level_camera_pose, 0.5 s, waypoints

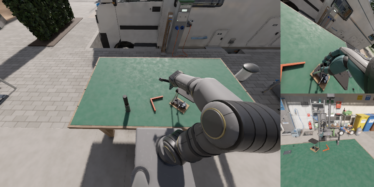R 220 523 422, -5 100 1, 56 2 83, 11, tips 12 28 105, 21 51 106, 5 52 106. Base. Head 1 55. Camera 786, 0 82 58, 100 0 0
R555631355495600501556502583011t500500500i500500500m500500500 B500500500 E500500

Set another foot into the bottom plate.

R602635355495600504583502556000t501505498i499497499m501498499
